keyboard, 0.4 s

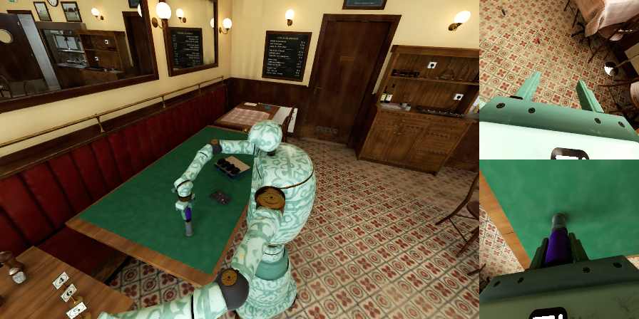R -251 843 785, 0 100 0, 37 0 93, 37. L -180 730 66, 44 71 -55, -78 0 -62, 71. Base. Camera 996, 2 52 86, 100 -4 0

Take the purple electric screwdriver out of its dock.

R> d1 r42 x10
